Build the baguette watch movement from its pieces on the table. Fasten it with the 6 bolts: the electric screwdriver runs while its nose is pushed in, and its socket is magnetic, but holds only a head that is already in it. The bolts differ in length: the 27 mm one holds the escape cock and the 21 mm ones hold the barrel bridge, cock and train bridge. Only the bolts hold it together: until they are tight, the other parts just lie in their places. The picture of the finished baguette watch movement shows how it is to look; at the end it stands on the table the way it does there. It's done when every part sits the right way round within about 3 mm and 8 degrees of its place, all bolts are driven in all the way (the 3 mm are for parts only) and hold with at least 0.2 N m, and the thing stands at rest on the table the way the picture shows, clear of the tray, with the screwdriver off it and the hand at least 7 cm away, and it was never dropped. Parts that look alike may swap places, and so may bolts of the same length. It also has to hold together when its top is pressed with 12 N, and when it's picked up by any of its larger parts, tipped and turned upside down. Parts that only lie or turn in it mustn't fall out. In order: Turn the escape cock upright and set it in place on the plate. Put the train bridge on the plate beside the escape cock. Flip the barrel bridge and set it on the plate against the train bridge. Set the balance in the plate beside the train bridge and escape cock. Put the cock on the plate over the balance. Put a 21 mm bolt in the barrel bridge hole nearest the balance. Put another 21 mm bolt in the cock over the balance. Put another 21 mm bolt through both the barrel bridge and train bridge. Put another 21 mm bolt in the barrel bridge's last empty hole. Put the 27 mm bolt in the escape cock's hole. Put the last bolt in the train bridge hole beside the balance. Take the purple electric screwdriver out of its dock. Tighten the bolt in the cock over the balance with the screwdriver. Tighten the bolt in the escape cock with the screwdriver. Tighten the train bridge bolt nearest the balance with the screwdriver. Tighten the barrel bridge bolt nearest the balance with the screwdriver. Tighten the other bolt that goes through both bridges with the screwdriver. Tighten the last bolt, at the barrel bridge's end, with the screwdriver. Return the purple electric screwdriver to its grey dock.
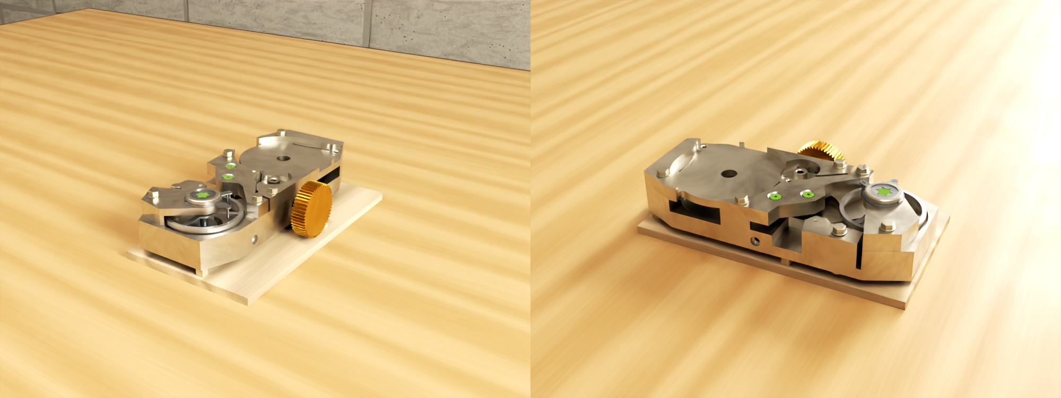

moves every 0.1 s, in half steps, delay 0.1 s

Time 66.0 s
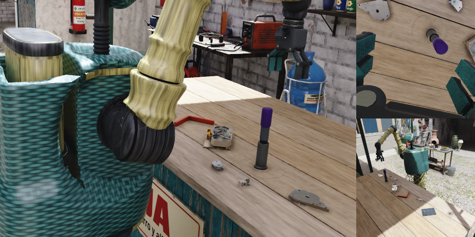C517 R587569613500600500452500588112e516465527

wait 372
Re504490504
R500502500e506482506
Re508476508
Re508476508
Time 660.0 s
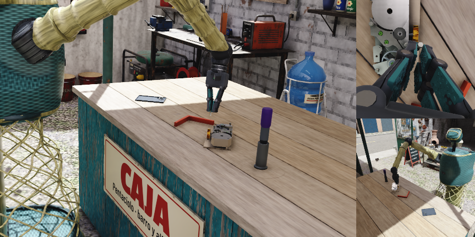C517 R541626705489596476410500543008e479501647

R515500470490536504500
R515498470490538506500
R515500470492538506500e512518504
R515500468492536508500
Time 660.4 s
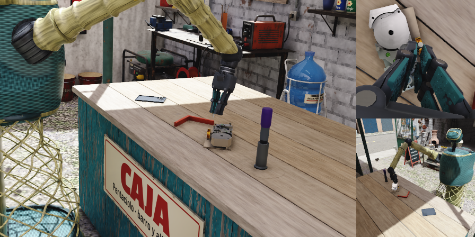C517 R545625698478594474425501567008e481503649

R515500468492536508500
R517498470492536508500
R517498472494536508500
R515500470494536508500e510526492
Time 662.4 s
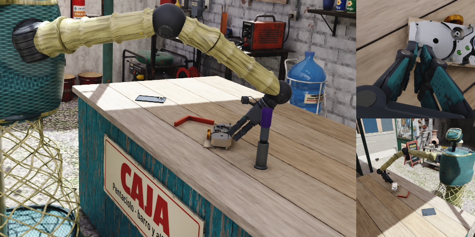C517 R560639670440578519532501595008e491535641

hold
R498498500500502500500
hold
hold
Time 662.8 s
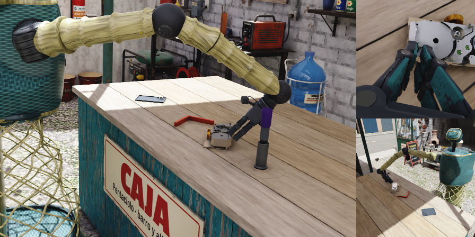C517 R560639670441578520533501595008e491535640

hold
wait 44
R500500502
R500504502
R500506502
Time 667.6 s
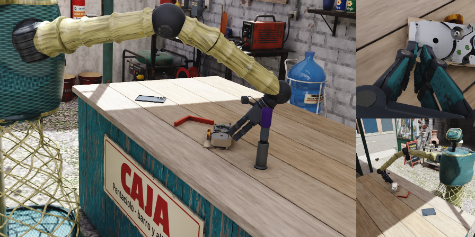C517 R560639670441578520533501595008e491535640

R500506500
R500504500
R498504500
hold
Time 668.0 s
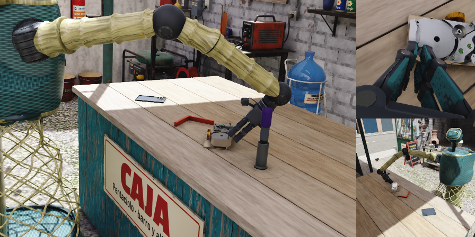C517 R561641670441578520533501595008e491536641

R500500500
hold
R500498504
hold
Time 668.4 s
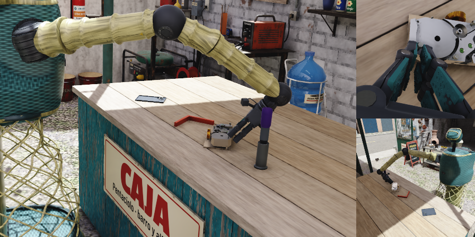C517 R561641670441578520533501595008e492536641

R498500500
R498500498500500500500
R500500498
R502500500
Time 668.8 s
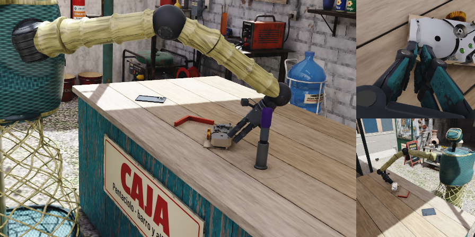C517 R561641670441578520532501595008e492536641

R500500504
hold
R498498500
R498498498
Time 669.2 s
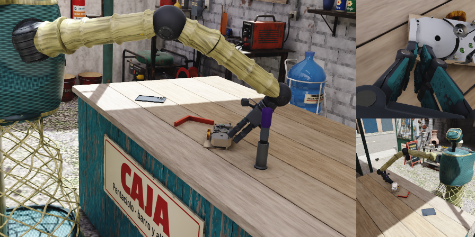C517 R561641670440578519532501595008e492536641

R502500500
hold
R500500504
R498500502
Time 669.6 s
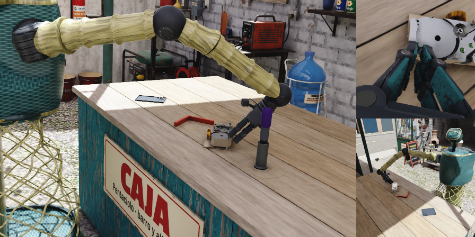C517 R561642670440578520532501595008e492537641

R498500500
hold
hold
R500502502
hold
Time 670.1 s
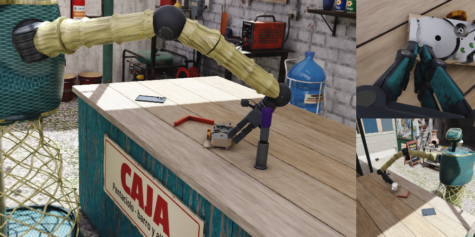C517 R561642670440578520532501595008e492537641

R498502502e500506494
hold
hold
hold
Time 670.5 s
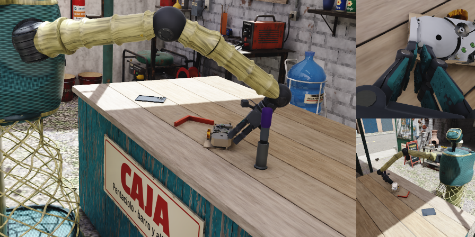C517 R561643670440578520532501595008e492537640

R500500500
R500500500
hold
hold
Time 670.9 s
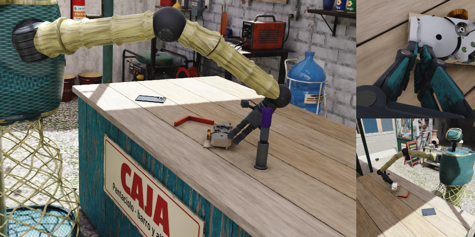C517 R561643670440578520532501595008e492538640

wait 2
R498498502500500500514
R498498502500500500507
hold
R500498500
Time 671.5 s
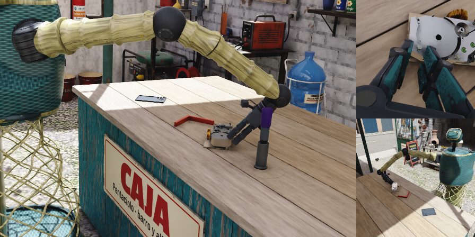C517 R561643670440578520532501595014e492538640

hold
hold
hold
hold
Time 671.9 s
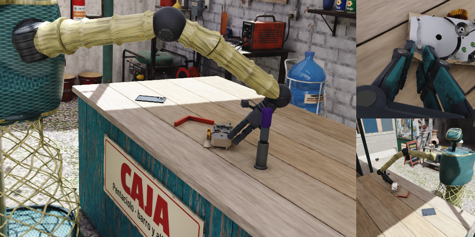C517 R561643670440578520532501595015e492538640

hold
hold
hold
hold
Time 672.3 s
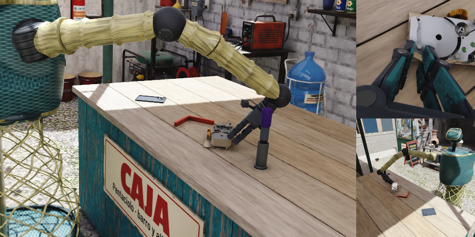C517 R561643670440578520532501595015e492538640

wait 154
R498490502
R498476502
R496456508498496498500
R490438520498488496500
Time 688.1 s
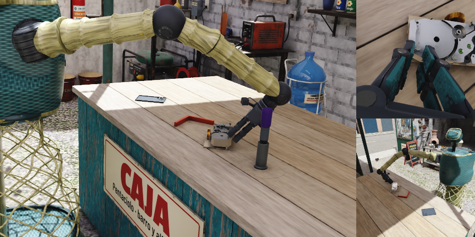C517 R560640670440578519532501595015e491536640

R483434538498480492503
R475448552498472488500
R473464563498466486496e486442522
R473478565498464486500
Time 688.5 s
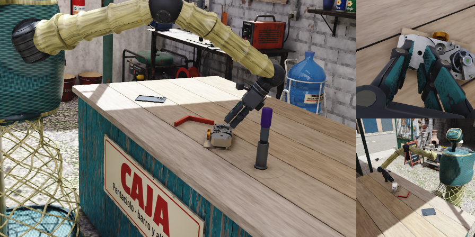C517 R556628679444582509516501599018e488523642

R473486563498466486500
R471492563500466486500
R471494565502466486500
R473496565502464488500e492470524
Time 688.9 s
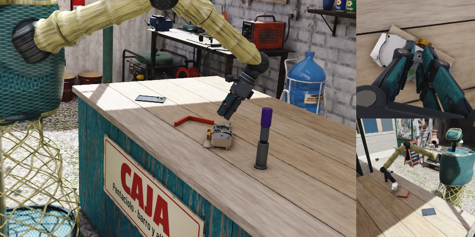C517 R551625692453588494490501600014e486513649

R475498564504464488500
R475500564504466486500
R473498565506466486500
R471498567506466486500
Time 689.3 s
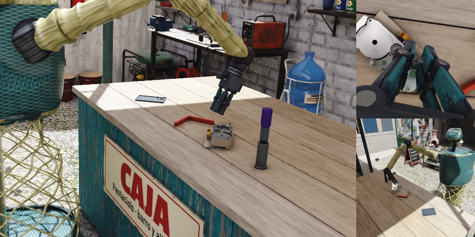C517 R545625706464592485465501593014e484507655

R473500565508466488500e492480520
R475500562508466488500
R475500562508466488500
R473498565510466490500e494486516
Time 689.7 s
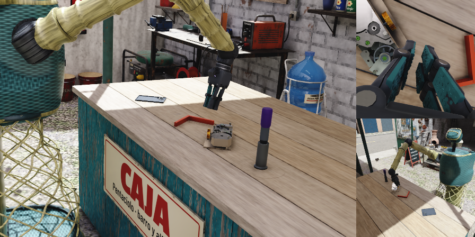C517 R539626720478596482442501581014e482501660

R471498567510466490500
R473498565510466490500
R473498565512466492500e498492510
R473500565512466492500
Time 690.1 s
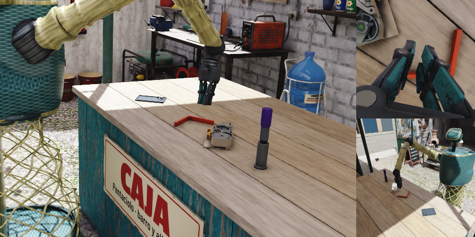C517 R534625734489598485423502564014e481498665

R473500565514466492500
R473500565514466494500e500502506
R473498567514466494500
R473500565514466496500
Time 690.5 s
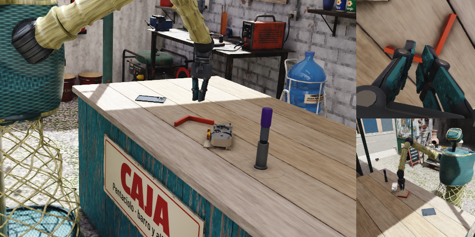C517 R528625748497600492409501542014e481497667

R473498565514464496500e508510504
R471500565514466496500
R473500565514466498500
R471500565516466500500
